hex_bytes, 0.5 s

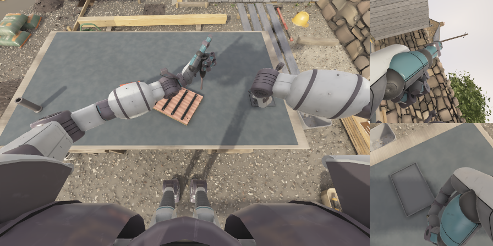R 379 628 425, -7 75 66, 65 54 -54, 0, tips 24 49 133, 28 65 135, 9 56 78. L 144 395 426, 86 -40 -31, -32 3 -95, 0, tips 84 -118 98, 31 -44 81, 7 -42 72. Base. Head 0 68. Camera 724, 0 93 38, 100 0 0

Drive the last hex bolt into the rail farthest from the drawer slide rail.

620675735B2A7C74C6FFF8008008008008008008008008009798448C17E68807BCFFF800800800800800800800800800800800800800800
